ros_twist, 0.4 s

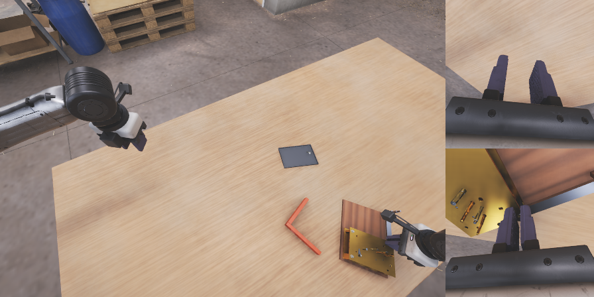R 235 -540 58, 0 0 -100, 83 -55 0, 7. L 451 251 276, 0 1 -100, -12 -99 -1, 32. Base. Head 2 62. Camera 224 3 684, 47 2 -88, 3 -100 0

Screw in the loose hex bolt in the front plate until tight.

right_twist: {linear: {x: 0.000, y: 0.000, z: 0.000}, angular: {x: 0.00, y: 0.00, z: 0.00}}
right_gripper: {position: 0.012}
left_twist: {linear: {x: 0.000, y: 0.000, z: 0.000}, angular: {x: 0.00, y: 0.00, z: 0.00}}
left_gripper: {position: 0.032}
cmd_vel: {linear: {x: 0.000, y: 0.000}, angular: {z: 0.000}}
head: {pan: 0.00, tilt: 0.00}
